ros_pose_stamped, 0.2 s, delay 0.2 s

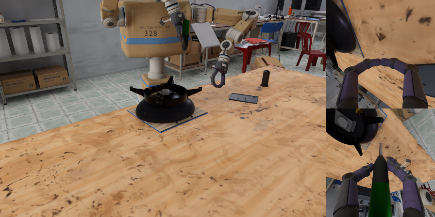R 364 43 312, 21 30 -93, -82 57 0, 26, tips 0 -22 146, 0 21 146. L 406 217 65, 37 -43 -82, -23 82 -53, 0, tips 0 7 129, 0 -6 130. Base. Camera 1518 -424 542, -86 26 -43, 30 96 0
right_pose: {position: {x: 0.3640, y: 0.0430, z: 0.3121}, orientation: {x: -0.455, y: 0.871, z: 0.085, w: 0.162}}
right_gripper: {position: 0.0264}
right_thumb: {thumb_x: 0.0000, thumb_y: -0.0216, thumb_z: 0.1455}
right_index: {index_x: 0.0000, index_y: 0.0213, index_z: 0.1459}
left_pose: {position: {x: 0.4063, y: 0.2167, z: 0.0653}, orientation: {x: -0.165, y: 0.941, z: -0.253, w: 0.153}}
left_gripper: {position: 0.0000}
left_thumb: {thumb_x: 0.0000, thumb_y: 0.0069, thumb_z: 0.1291}
left_index: {index_x: 0.0000, index_y: -0.0064, index_z: 0.1298}
base: {forward: 0.0000, left: 0.0000, turn_left: 0.000}

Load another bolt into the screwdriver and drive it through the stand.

right_pose: {position: {x: 0.3640, y: 0.0429, z: 0.3131}, orientation: {x: -0.455, y: 0.871, z: 0.084, w: 0.162}}
right_gripper: {position: 0.0116}
right_thumb: {thumb_x: 0.0000, thumb_y: 0.0061, thumb_z: 0.1327}
right_index: {index_x: 0.0000, index_y: -0.0168, index_z: 0.1256}
left_pose: {position: {x: 0.3942, y: 0.1595, z: 0.0833}, orientation: {x: 0.019, y: 0.895, z: -0.332, w: 0.296}}
left_thumb: {thumb_x: 0.0000, thumb_y: 0.0014, thumb_z: 0.1261}
left_index: {index_x: 0.0000, index_y: 0.0035, index_z: 0.1236}
base: {forward: 0.0000, left: -0.0002, turn_left: 0.000}
